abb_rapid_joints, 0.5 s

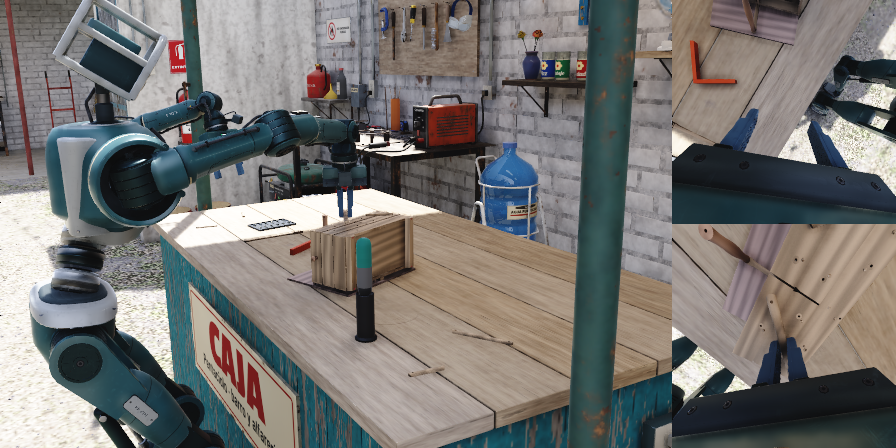R joints 104 -3 -119 42 -58 82 -26, 593 -18 195, 0 0 -100, 91 -42 0, 11. L joints 96 81 -77 113 -70 90 -35, 392 324 273, 12 -33 -94, -94 -34 0, 70. Torso joints 352. Base. Camera -166 -1598 599, 41 88 -24, 90 -43 -3
T_ROB_R: MoveAbsJ [104.2,-3.2,-118.6,42.0,-58.4,81.9,-26.2], vmax, fine, tool0;
T_ROB_R: g_MoveTo 10.6;
T_ROB_L: MoveAbsJ [96.2,80.9,-77.5,112.9,-69.6,90.4,-35.0], vmax, fine, tool0;
T_ROB_L: g_MoveTo 69.6;
Set_torso [352.1];
Set_base [0.0,0.0,0.0];

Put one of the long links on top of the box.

T_ROB_R: MoveAbsJ [102.4,-2.1,-119.2,44.3,-59.6,79.2,-26.3], vmax, fine, tool0;
T_ROB_R: g_MoveTo 0.0;
